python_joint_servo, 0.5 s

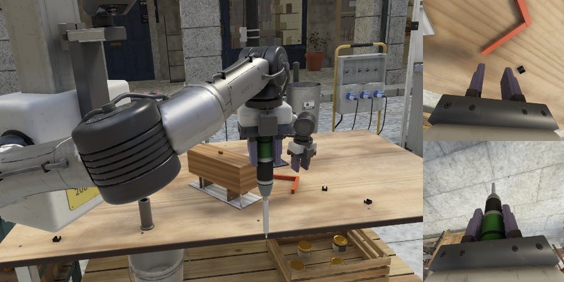R joints 104 9 -83 91 105 -99 -34, 468 53 384, 1 -1 -100, 88 47 0, 33. L joints 67 82 -83 75 86 -80 133, 407 686 111, -11 8 -99, 65 76 -1, 32. Torso joints 305. Base. Camera 664 -569 629, -42 85 -30, 90 43 -6
right.servo_j([1.822, 0.155, -1.452, 1.582, 1.825, -1.729, -0.598])
right.gripper.move(0.033)
left.servo_j([1.169, 1.427, -1.452, 1.304, 1.492, -1.391, 2.329])
left.gripper.move(0.032)
torso.move(0.305)
base.move(0.000, 0.000, 0.000)

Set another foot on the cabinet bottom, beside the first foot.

right.servo_j([1.832, 0.154, -1.444, 1.574, 1.835, -1.739, -0.601])
right.gripper.move(0.001)
left.servo_j([1.203, 1.111, -1.575, 0.695, 1.633, -1.354, 2.491])
torso.move(0.298)
